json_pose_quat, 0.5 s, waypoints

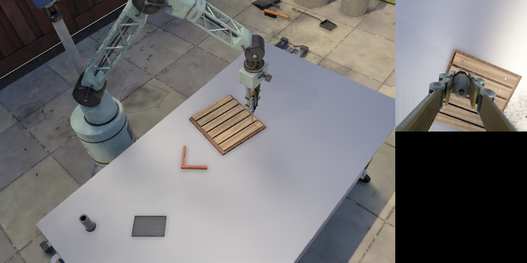R 793 -281 171, 0 -1 -100, -83 -56 1, 30. Base. Camera 368 -1346 1404, 8 62 -78, 96 -25 -10
{"arm": {"position": [0.793, -0.281, 0.171], "rotation": [0.004, 0.882, -0.470, 0.002], "gripper": 0.030}, "base": [0.000, 0.000, 0.000]}

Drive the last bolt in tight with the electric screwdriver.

{"arm": {"position": [0.800, -0.301, 0.164], "rotation": [0.007, 0.883, -0.470, 0.007], "gripper": 0.015}, "base": [0.001, 0.000, 0.000]}
